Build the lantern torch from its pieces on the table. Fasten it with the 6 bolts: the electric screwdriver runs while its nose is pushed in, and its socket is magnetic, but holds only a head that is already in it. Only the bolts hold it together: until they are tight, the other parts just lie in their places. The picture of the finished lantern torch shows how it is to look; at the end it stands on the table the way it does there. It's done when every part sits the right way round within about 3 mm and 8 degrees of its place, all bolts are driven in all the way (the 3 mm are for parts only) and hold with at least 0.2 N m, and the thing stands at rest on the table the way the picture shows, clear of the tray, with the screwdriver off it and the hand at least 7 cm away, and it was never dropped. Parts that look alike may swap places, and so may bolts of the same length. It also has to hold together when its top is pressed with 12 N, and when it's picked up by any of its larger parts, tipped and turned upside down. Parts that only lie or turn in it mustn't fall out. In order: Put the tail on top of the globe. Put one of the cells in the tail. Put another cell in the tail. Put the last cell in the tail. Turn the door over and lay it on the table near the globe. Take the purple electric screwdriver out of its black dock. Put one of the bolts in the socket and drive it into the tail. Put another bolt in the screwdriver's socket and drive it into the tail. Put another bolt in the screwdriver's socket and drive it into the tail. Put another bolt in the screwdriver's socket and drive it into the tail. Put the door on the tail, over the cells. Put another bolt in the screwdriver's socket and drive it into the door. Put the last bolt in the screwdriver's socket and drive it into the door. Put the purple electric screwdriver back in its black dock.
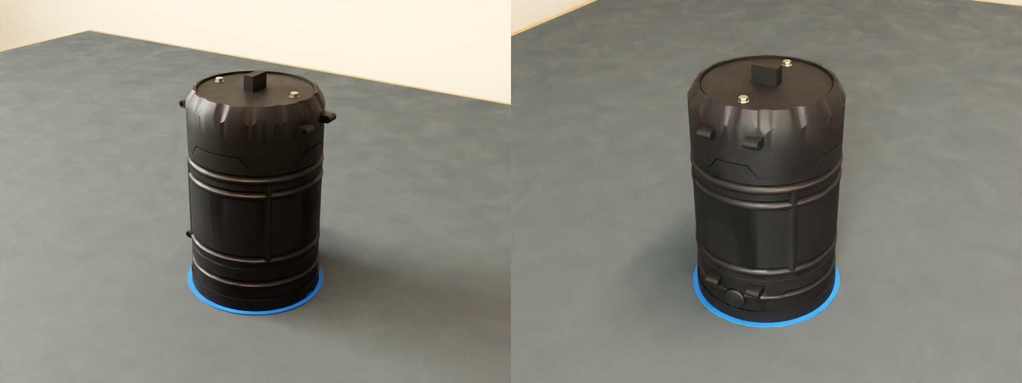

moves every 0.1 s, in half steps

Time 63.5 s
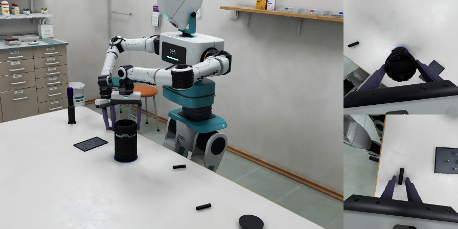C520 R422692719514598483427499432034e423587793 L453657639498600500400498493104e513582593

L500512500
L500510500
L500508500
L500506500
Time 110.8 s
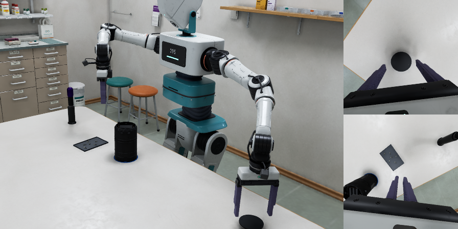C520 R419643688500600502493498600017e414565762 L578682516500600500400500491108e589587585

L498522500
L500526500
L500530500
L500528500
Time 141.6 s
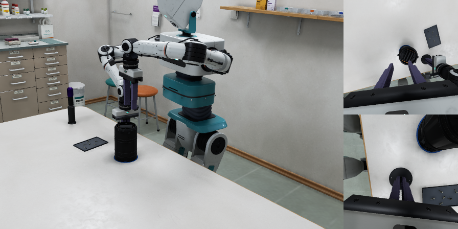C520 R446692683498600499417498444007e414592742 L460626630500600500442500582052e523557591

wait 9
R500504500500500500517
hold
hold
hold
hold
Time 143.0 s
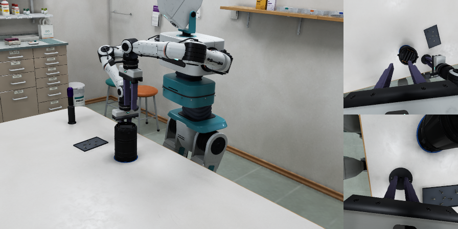C520 R446692683498600499417498444024e414592742 L460627630500600500442500582052e523557591

R502494500
R500486500
R500478500
R500472500498498498505
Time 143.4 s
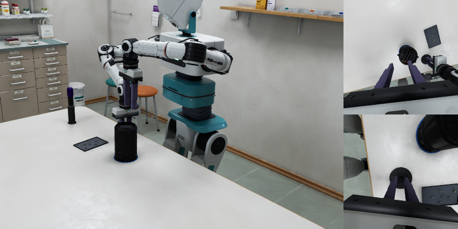C520 R446690683498600499417498444024e414591743 L460626630500600500442500582052e523556591

R497466495495496495500
R493464495488492489511
R491468496479488482500
R487472502473486472506 L500500500
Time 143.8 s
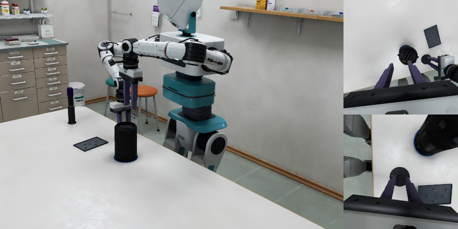C520 R445682682507599490420499439035e413587753 L460626630500600500442500582052e523557590

R485482515464486465500
R482488529459488459504 L500500500500502500500
R479494547459492458500
R476500561463496458504 L500500500500500500500
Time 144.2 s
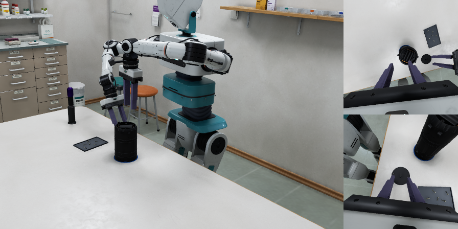C520 R441679688537586464426504432045e418591781 L460626630500600500443500582052e524557590

R473504574469502461500
R474502581472506466504
R472500584477510471500
R468502583481514474500
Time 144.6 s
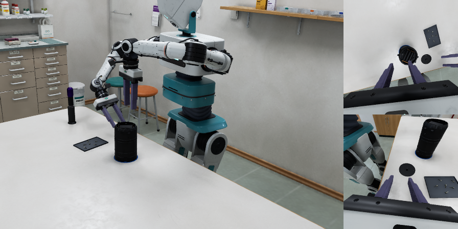C520 R435680706555564446425509435053e427595798 L460626630500600501443499582052e524557590

R464502583484516477500
R459500584486518479500
R454500581485522483500
R448500578487524485504
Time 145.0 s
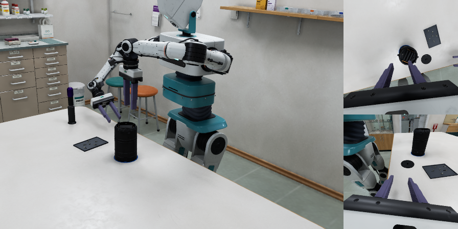C520 R425680725554547431417514445053e432596804 L460626630500600501443499582052e524557590

R441496572488526489500
R434492569489530492500e505504505
R427488563489532494500
R418484553486534497497
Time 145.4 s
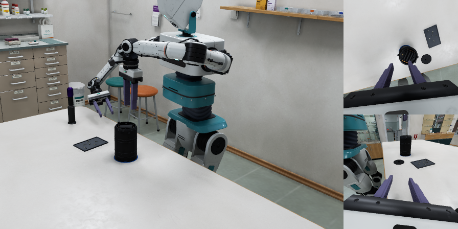C520 R410678741539537416408516464057e434597805 L460627630500600500443499582052e524557590

R414480544485534501500
R410474535487536504500
R405470526489536506500
R403468518488536508500
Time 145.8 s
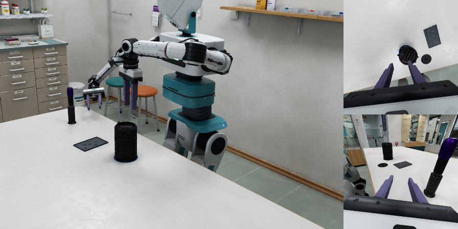C520 R390672750514528405401511489054e434601804 L460626630500600500443499582052e524557590

R404466510488534510500
R409466505490532510500
R422468501492526511500
R439476498492520509500
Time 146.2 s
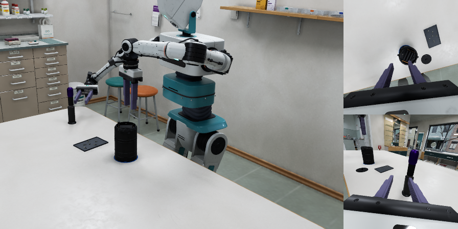C520 R370665751490521403401503511054e434603803 L460626630500600500443500582052e524557590

R458484498495514507500
R474490497497510504500
R488494500
hold
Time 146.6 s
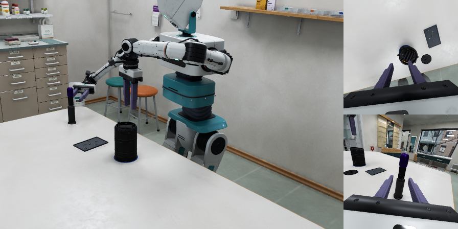C520 R364662751482518403402501519054e434604802 L460626630500600500443500582052e524557590

hold
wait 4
R500500498
R499500494
R496502489
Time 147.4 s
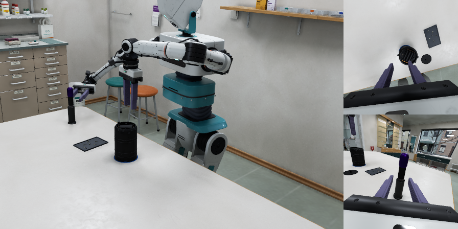C520 R364662750482518403402501519054e434604802 L460626630500600500443500582052e524557590

R496504481
R493504472
R492506468
R493506464
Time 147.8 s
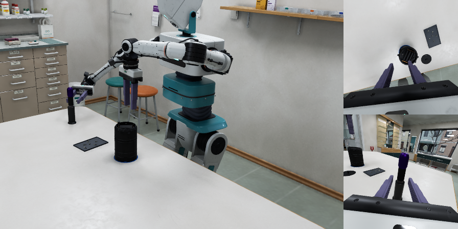C520 R362663745482517403402501519054e433605801 L460626630500600500443500582052e524557590

R491506462e490498490
R493506464
R494506470
R496504479
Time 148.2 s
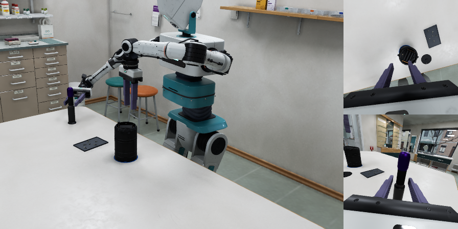C520 R361664737482517403402501519054e431605798 L460626629500600500443500582052e524557590

R498502487
R499502494
hold
hold
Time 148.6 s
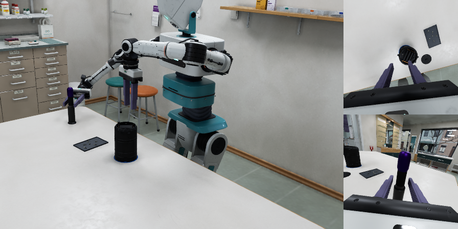C520 R360665735482518403402501519054e431605798 L460626630500600500443500582052e524557590

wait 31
R500500500500500500460
R500500500500500500460
R500500500500500500460
R500500500500500500460
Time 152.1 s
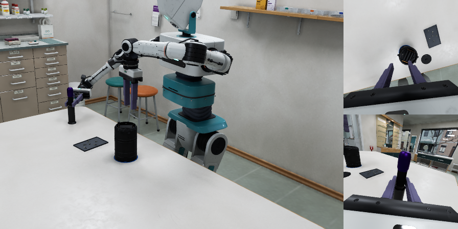C520 R361665735482518403402501519029e431605798 L460626630500600500443500582052e524557590

R498500500500500502471
hold
hold
R498496502
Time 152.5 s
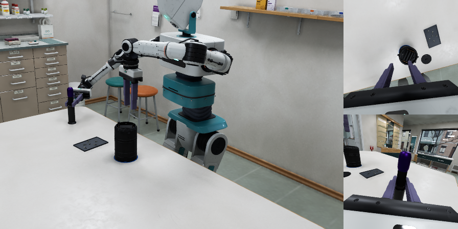C520 R361665735482517403402500518029e431605798 L460626630500600500443500582052e524557590

R498490502
R498476502
R500464500
R502452498500500500500
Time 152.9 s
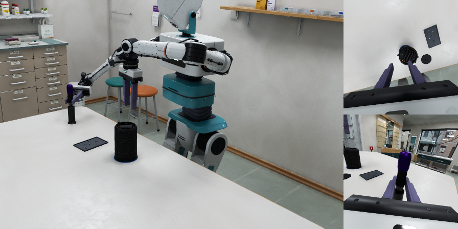C520 R360659735482518403402500519029e432602801 L460626630500600500443500582052e524557590

R502440500
R500434500
R500434500
R502434498
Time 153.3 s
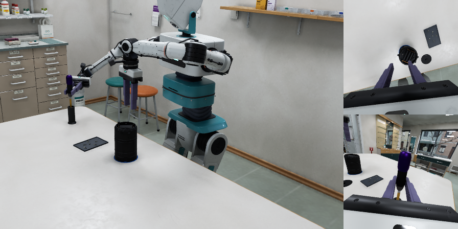C520 R360645735481518403402500519029e435592808 L460626630500600500443500582052e524557590

R502434498
R510442490498496500500
R522452480498490500500
R535466466500486500500
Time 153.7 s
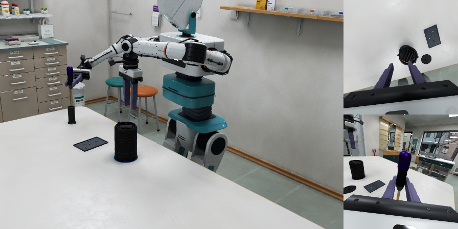C520 R364633732486518403401500514029e438586812 L460626630500600500443500582052e524557590

R548482454502482500500
R558496442500480500500
R566508433500476500500
R571516430500474500500
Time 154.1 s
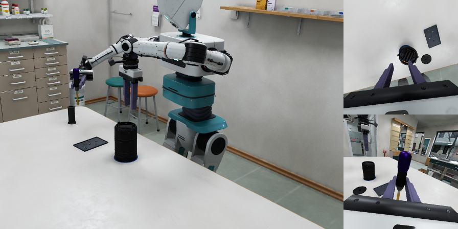C520 R377634718503519402400500497029e437586812 L460626630500600500443500582052e524557590

R571516430500474500500
R571518430500476500500e482510478
R571520428500476500500
R573522431500476500500
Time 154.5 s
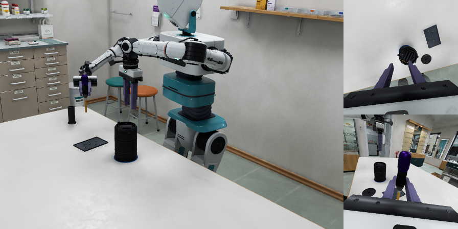C520 R393638702521519404402500478029e433589807 L460626630500600500443500582052e523556590

R572522432500476500500
R570522432500476500500
R570524432500476500500e473522458
R570526434500476500500
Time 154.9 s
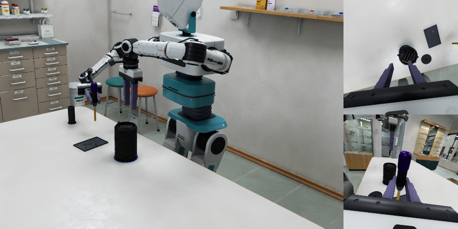C520 R409644686539519410408500460029e428595798 L460627630500600500443500582052e524556590

R569526436500476500500
R569526436500476500500 L497498506
R569526436500478500500 L491498513
R567528438498478500500e480528435 L483498525
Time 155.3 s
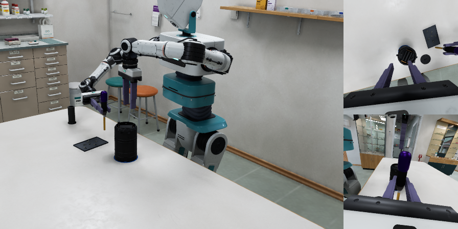C520 R425650672555519419417500444029e423602786 L458626631500600500443500582052e522556591

R564530441498478498500 L472496539
R555526447498480498500 L460496558
R545522458500482500500 L451496572e439490551
R532516470500488500500 L446498577
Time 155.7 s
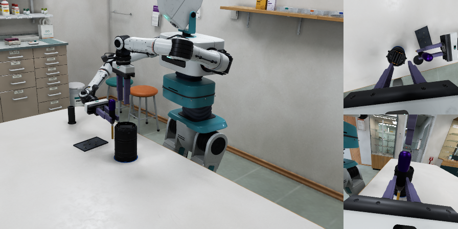C520 R437656661567517428427500432029e420609771 L449625645500600500443500582052e511555600

R522508482500492500500 L444500577
R512504490 L449502572
L458504561
R500500500 L469506547
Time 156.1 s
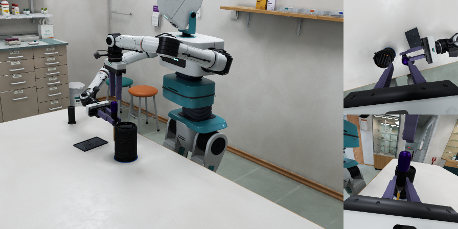C520 R439657659569518429428500430029e420610767 L439626660501600500443500582052e498556613

L477504532
L487502516
L495500505
hold
hold
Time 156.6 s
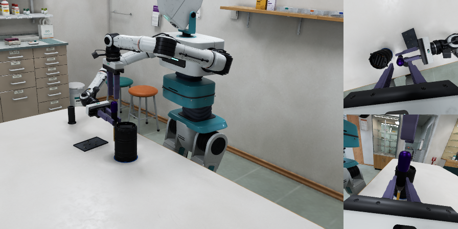C520 R439657659568518429428500430029e420610767 L436627663500600501443500582052e495557618

hold
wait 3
L502502500
L502506500
L502514500
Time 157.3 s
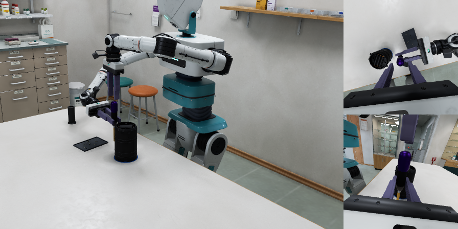C520 R439657659568518429428500430029e420610767 L436627663500600501443499582052e495557617

L502522498
L502532498
L500540500
L500546502
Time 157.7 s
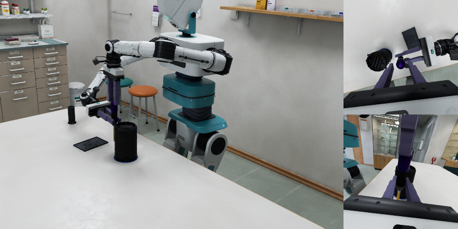C520 R439657659568518429428500430029e420610767 L437635663500600501443499582052e495560616

L500550500
L498548500e496516499
L500542500
L502534500
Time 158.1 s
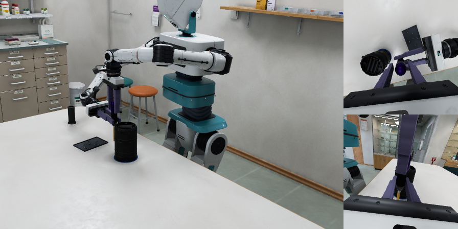C520 R439657659568518429428500430029e420610767 L436645663500600501443499582052e494565616

L502528500
L500520500
L500512500
hold
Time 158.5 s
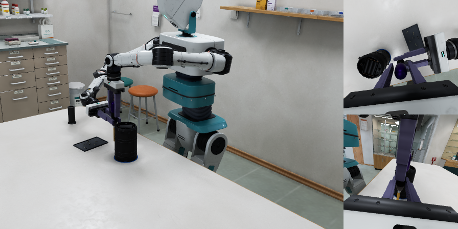C520 R439657659568518429428500430029e420610767 L437649663500600501443499582052e493567616

L500502500
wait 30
L500500500500500500460
L500500500500500500460
L500500500500500500460
hold
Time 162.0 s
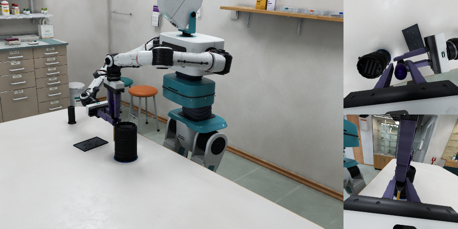C520 R439657659568518429428500430029e420610767 L437649663500600501443499582046e493567616

hold
L500500500500500500465
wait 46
R500500500500500500521
hold
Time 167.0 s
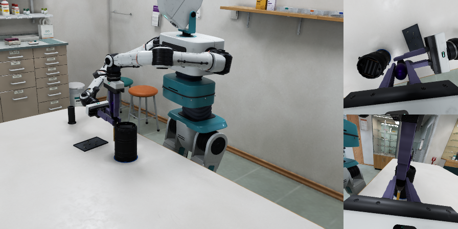C520 R439657659568518429428500431029e420610767 L436650663500600501443499582035e493567616

hold
hold
hold
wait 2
R497500504
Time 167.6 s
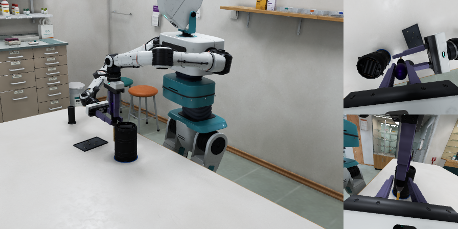C520 R439657659568518429428500430050e420610767 L437650663500600501443499582035e493567616

R495498507
R485496513
R477494522500500500496
R470492531
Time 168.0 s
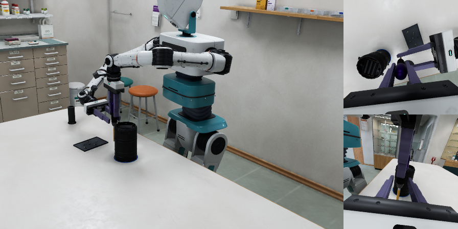C520 R435656663568518429428500431050e420609769 L436650663500600501443499582035e493567616

R463492536502500500486
R461500535512502502500
R465508532522504502475e489468512
R468520526536506505500
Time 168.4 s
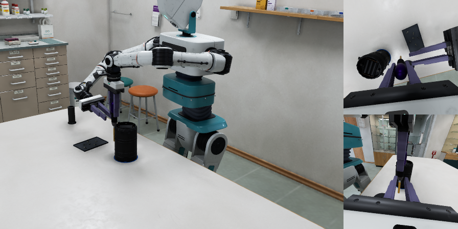C520 R426657670566528431426508433025e419604772 L436650663500600501443499582035e493567616

R472530521548510507490
R477542516559516511500 L502492500
R480550510569520513500 L502484500
R478552508570526516500 L500474498
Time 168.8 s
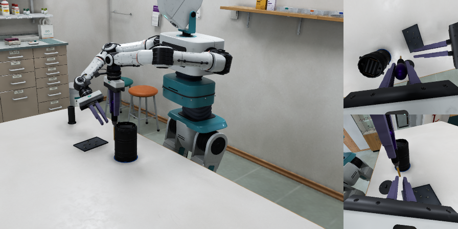C520 R421667674554563444417529452015e416593772 L437648663500600501443500582035e493567616

R478552510570530520500e482428456 L501462496
R477550512567536523500 L501450496
R475548513564540527503 L501440496
R475546515560542528500e497456422 L501434496
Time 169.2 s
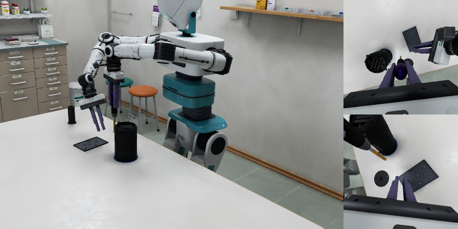C520 R416678677528592473404527493015e412577760 L437636662500600501443499582035e495562616

R473542515553542531500e500486427 L501434494e510466500
R477536512545538529500e503498429 L501432494
R480526506534532525495e507504434 L499430494
R488524508525522519500e505512454 L503438496e507472505
